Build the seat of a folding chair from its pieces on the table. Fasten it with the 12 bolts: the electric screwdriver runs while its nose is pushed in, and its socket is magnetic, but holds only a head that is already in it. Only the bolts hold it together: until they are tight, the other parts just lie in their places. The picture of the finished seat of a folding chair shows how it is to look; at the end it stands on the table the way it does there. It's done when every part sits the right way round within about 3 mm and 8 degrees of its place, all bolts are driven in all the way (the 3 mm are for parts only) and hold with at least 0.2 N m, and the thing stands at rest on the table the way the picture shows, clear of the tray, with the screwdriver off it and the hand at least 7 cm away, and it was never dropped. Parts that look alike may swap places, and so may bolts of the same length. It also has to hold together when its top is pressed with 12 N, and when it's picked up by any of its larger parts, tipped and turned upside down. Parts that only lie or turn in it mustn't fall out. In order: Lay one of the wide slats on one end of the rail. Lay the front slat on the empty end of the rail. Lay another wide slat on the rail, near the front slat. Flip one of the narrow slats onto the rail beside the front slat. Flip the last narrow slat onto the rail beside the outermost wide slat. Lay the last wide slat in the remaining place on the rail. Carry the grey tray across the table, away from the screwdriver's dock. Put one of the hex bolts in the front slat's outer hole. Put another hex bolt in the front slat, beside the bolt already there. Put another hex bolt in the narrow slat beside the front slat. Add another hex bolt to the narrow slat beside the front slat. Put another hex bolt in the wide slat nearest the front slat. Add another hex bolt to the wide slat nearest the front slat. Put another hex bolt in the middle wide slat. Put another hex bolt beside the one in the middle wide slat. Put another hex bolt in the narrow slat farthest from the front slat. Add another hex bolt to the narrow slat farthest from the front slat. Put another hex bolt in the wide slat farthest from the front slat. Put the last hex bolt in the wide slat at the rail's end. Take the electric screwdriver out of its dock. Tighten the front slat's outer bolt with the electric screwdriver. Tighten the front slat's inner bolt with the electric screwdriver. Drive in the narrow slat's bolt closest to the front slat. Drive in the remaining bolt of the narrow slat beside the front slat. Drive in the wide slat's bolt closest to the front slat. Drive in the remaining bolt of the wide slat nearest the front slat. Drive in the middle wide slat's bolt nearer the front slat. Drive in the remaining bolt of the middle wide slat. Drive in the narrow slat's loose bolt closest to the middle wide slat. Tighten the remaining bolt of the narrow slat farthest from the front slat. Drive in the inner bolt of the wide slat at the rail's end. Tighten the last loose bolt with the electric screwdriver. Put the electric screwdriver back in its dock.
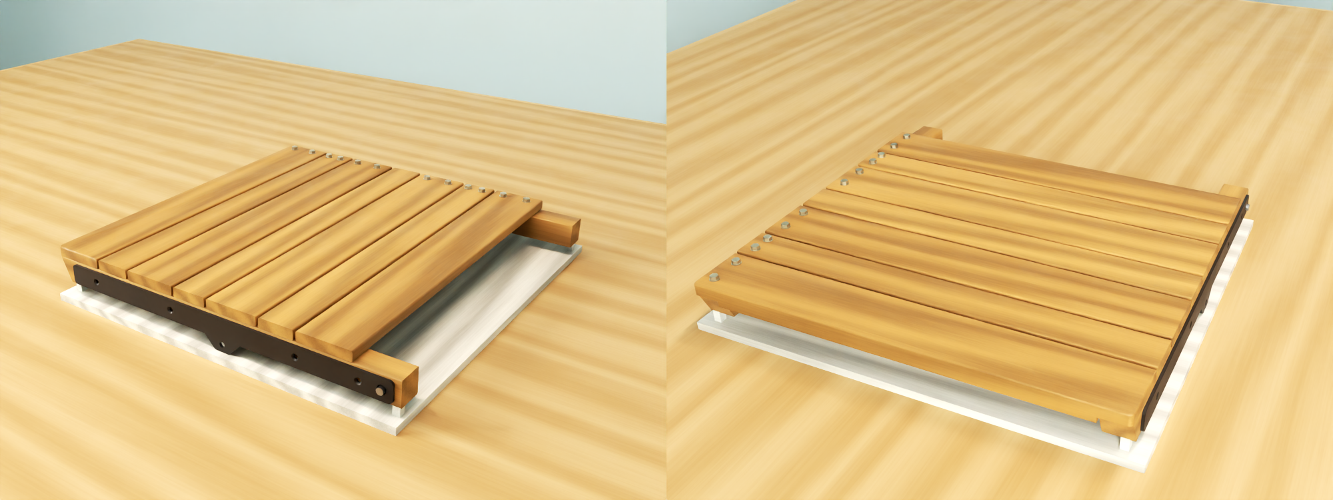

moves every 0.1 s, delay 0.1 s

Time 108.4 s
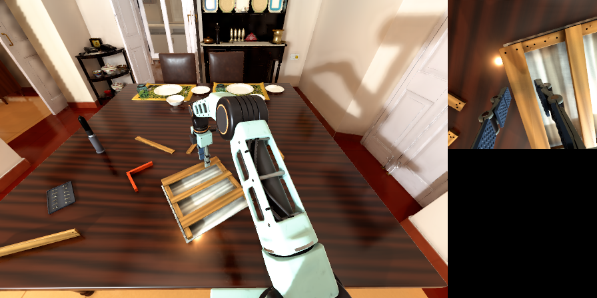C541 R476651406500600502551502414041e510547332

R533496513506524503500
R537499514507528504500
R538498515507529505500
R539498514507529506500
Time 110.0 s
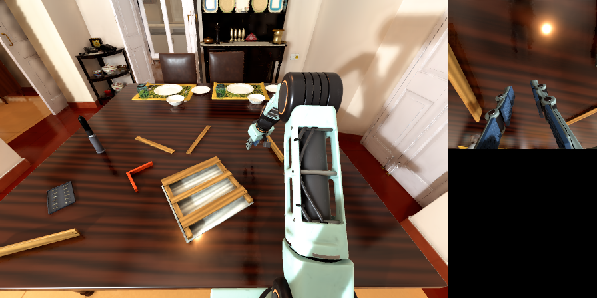C541 R541646431489589545408508462034e542535327

R517500506502511507500
R509500503501507504500
R504500502
hold
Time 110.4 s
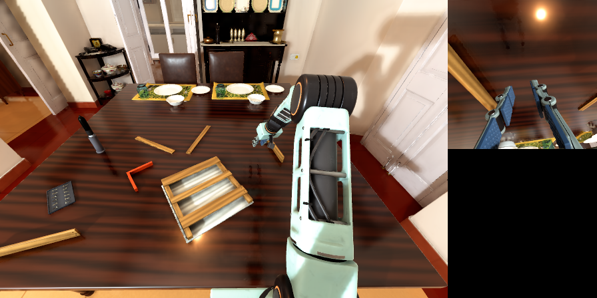C541 R547646433488587548403500477034e545536328

hold
hold
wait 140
R501500500
R508501505
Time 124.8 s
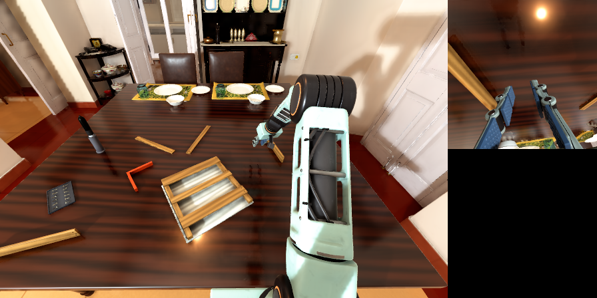C541 R547646434489587549403500477034e545536328

R517504511
R527506517
R533507521
R536507523
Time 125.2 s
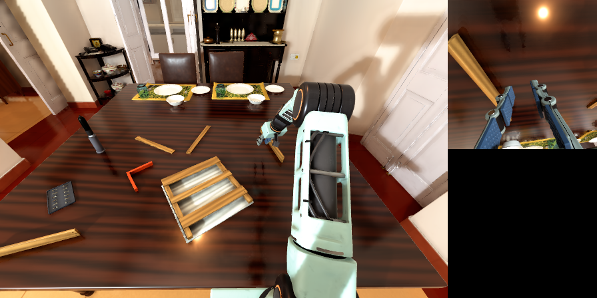C541 R556647439489587548403500477034e549540330

R534508523
R531508522
R525509520
R515514517
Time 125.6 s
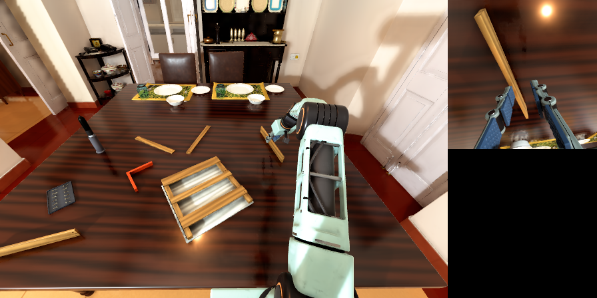C541 R571651450488587548403500476034e557558338

R504519515
R498519513
R498516511
R499510506
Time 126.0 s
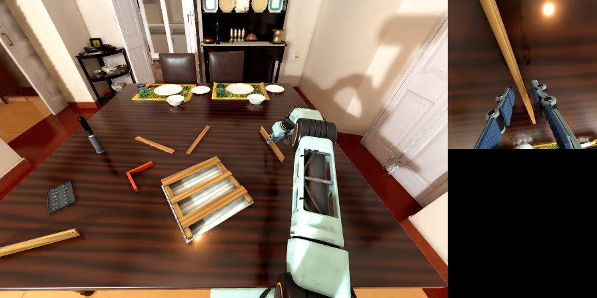C541 R572658455488587548403500476034e558567341

hold
hold
R500499500501500500466
hold
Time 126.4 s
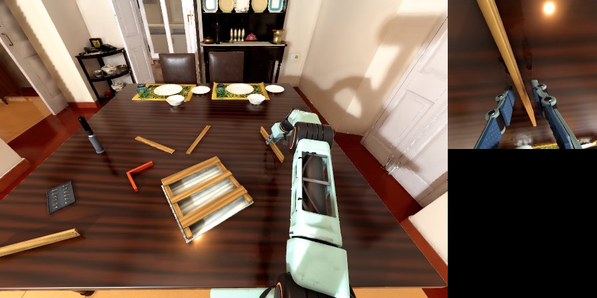C541 R572660456489587549403500477034e558570342

hold
hold
hold
hold
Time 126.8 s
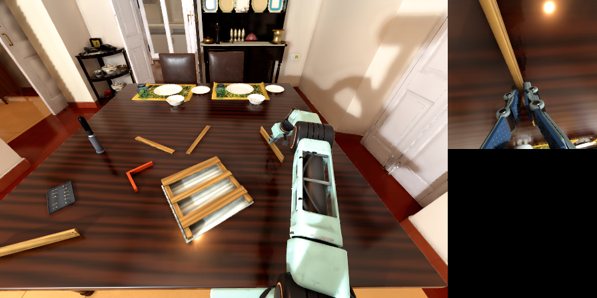C541 R572660456489586549403500477007e558570342

hold
hold
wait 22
R500494499
R499485498
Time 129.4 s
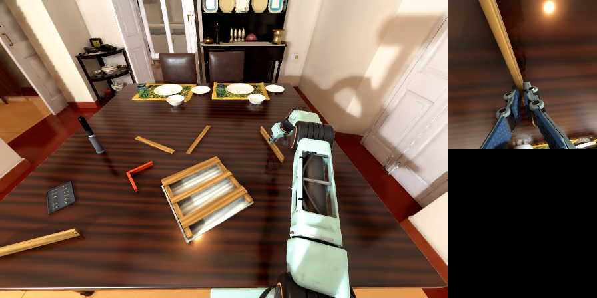C541 R572660456489586549403500476007e558569342

R497482490500499500500e496478494
R493488480499497500500
R489495469499495500500
R485497460500494500500
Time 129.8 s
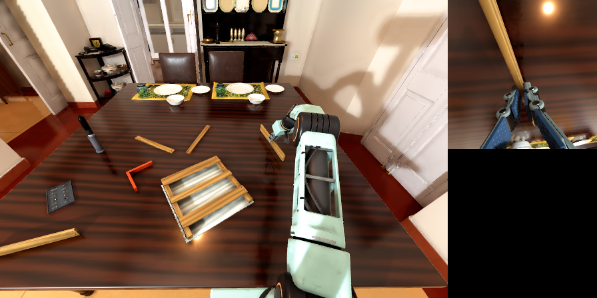C541 R570653451488586549403501475007e557560339

R482499453500493500500
R482500451499492501500
R482501451498492501500
R483501453498492501500
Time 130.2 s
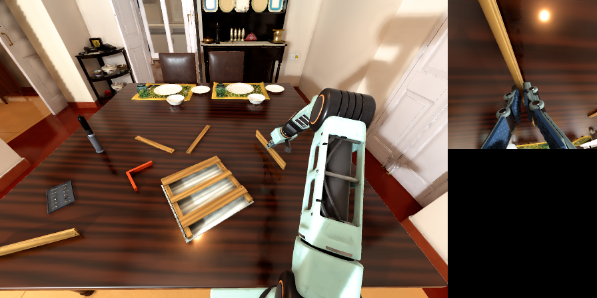C541 R563653433483586548406501466007e560542329

R483500455499493500500
R484501458499493500500
R487504466499494501500
R491510476499496501500
